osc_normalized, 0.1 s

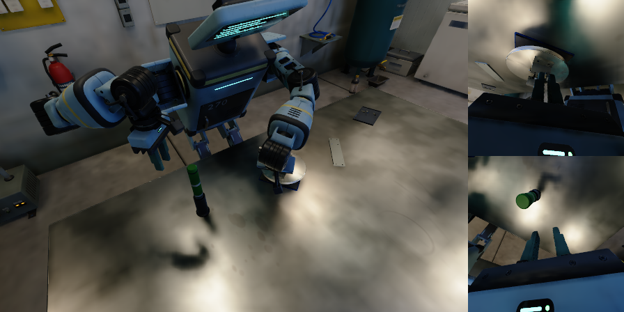R 413 -370 267, 0 0 -100, 72 -69 0, 28. L 480 -20 95, -39 43 -82, -74 -68 0, 8. Base. Camera 894 -411 674, -65 35 -68, 52 85 -5

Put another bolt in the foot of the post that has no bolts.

[0.000, 0.000, 0.000, 0.000, 0.000, 0.000, 0.49, 0.000, 0.001, -0.022, 0.000, 0.007, -0.003, 1.00, 0.000, 0.000, 0.000]
